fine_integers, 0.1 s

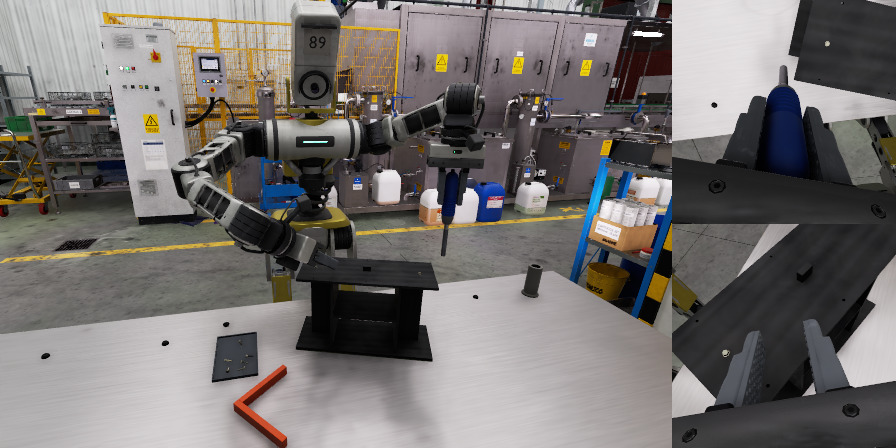R 510 -48 233, -35 74 -58, 87 49 10, 32. L 513 232 359, 1 0 -100, -36 -93 0, 30. Base. Camera 1197 -186 570, -92 21 -34, 22 97 1
51027,-4806,23265,-10971,-19997,-6891,3198,51346,23189,35912,-30889,5689,-211,2950,0,0,0

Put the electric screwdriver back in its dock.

49916,-8668,23903,-9070,-22624,-6630,3228,49857,27956,34912,-31201,4071,-118,0,3,-2,-2
